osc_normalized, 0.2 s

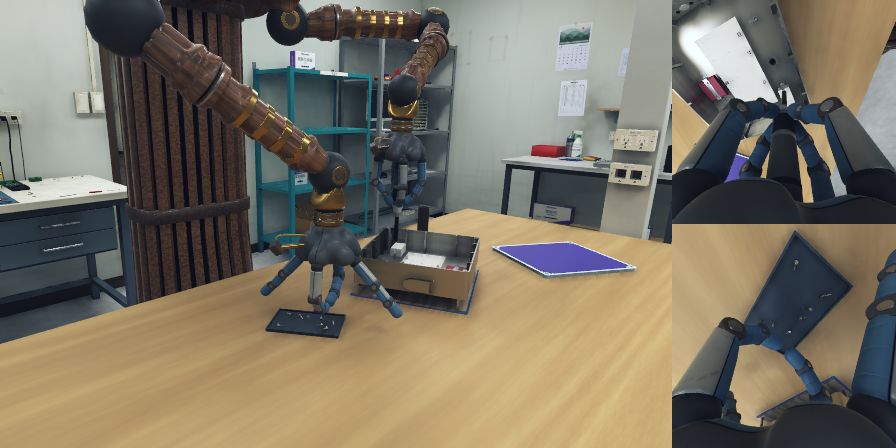R 599 -87 793, 0 0 -100, -40 91 0, 10, tips 0 -15 163, 145 0 159, 0 15 163, -146 0 157. L 500 273 959, -1 1 -100, -71 -71 0, 22, tips 0 20 178, 20 -1 177, -3 -22 177, -22 2 177. Base. Camera 1219 -706 1198, -67 70 -25, 72 70 1

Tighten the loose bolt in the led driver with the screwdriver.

[0.000, 0.000, 0.000, 0.000, 0.000, 0.000, 0.89, 0.000, 0.000, 0.000, 0.000, 0.000, 0.000, 0.000, 0.000, 0.000, 0.000, 0.000, 0.000, -0.001, 0.005, -0.087, 0.000, 0.000, 0.000, 0.93, 0.000, 0.000, 0.000, 0.000, 0.000, 0.000, 0.000, 0.000, 0.000, 0.000, 0.000, 0.000, 0.000, 0.000, 0.000]
